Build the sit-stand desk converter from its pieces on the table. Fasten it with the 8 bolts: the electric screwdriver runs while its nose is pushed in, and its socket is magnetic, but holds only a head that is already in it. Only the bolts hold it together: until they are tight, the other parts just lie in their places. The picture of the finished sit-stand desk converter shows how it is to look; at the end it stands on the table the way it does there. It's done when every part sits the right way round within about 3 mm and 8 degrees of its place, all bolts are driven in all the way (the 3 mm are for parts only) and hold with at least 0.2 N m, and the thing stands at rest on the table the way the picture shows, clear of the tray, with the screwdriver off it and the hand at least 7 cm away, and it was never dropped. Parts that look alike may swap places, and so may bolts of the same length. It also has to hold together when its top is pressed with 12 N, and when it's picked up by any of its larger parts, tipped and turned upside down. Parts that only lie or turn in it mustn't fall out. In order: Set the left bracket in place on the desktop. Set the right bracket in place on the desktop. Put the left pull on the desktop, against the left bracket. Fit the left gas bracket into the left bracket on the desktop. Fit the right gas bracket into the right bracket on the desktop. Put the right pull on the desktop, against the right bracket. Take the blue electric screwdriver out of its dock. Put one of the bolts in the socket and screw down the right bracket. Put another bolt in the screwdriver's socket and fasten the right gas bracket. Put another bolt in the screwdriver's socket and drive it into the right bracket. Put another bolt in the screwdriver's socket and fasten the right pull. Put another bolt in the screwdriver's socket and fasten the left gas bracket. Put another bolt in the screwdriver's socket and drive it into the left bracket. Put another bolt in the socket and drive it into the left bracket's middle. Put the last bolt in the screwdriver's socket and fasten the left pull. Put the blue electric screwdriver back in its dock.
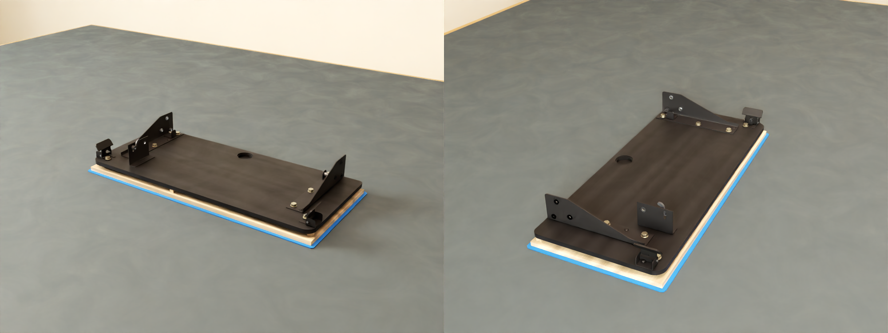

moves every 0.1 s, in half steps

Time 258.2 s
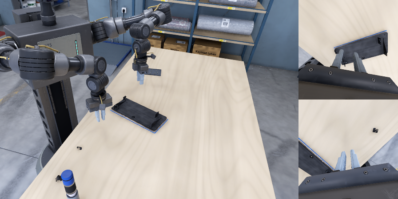C536 R455676448499600500418499443015e422581406 L499662518500600500542500409031e524578574

R484500484500504500500 L498498476500506500500 B500500555
R480500476500508500500 L498498464500508500500 B500500542
R478500469501510498500 L502500457503510500500 B500500530
R473500466501512498500 L502500452503510500500e507486446 B500500516
R471500465500512500500e475494467 L500498448500512500500
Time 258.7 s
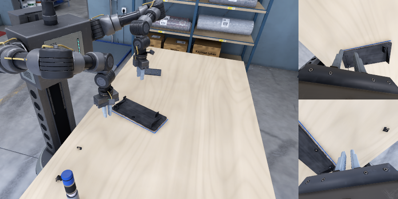C536 R461676455499600500423500436015e433581407 L499662530500600500550500414031e517576584

R473500469500510500500 L499498453498510499500
R479500478500508500500 L500500466500508500500
R488500489 L501500481
R496500495 L501500491500502500500
R498500499
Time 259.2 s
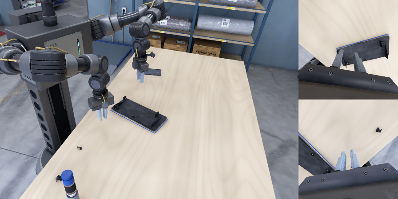C536 R457676450499600500420500440015e430581402 L499662522500600500545500411031e518575577

hold
hold
hold
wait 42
R498500499500500500504
R496500495500504500500
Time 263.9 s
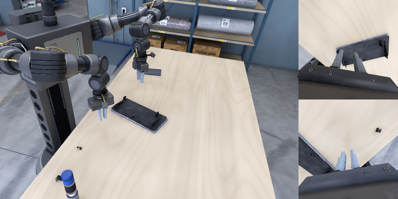C536 R456676450499600500420499440018e430581402 L499662522500600500545500411031e518575576

R490502490500510500500
R481506482499520502500
R473510473500530503509
R461512462500540503500
R453514452500548503507
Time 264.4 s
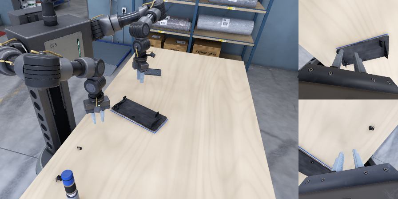C536 R451678445498600500409498458028e425583396 L499662522500600500545500411031e518575577

R448514445499554504500
R446516444499558504506
R447518447498556506500e449512454
R449520451498552506504
R459522461499542504500
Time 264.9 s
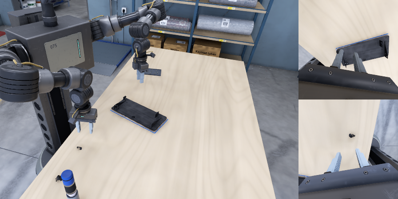C536 R438682431494600501400494506045e413587384 L499662522500600500545500411031e517576577

R469528468499532502500
R481536479499522502500
R489538487499512502500
R495536497
R498530499500502500504
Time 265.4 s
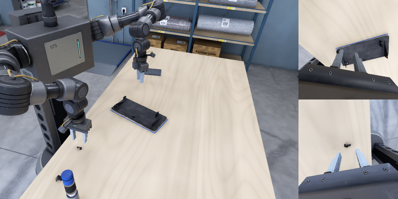C536 R433691426493600502403493523045e409594379 L499662522500600500545500411031e517576577

R500522500
R500514500500500500497
hold
hold
hold
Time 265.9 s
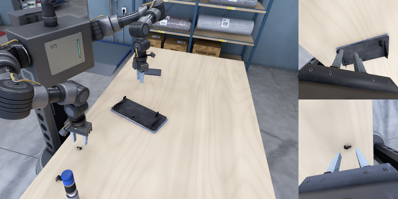C536 R433694426493600502403493524045e409597379 L499662522500600500545500411031e517576577

hold
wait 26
R500500500500500500497
R500504500500500500507
R500508500500500500490
R498514499500500500493
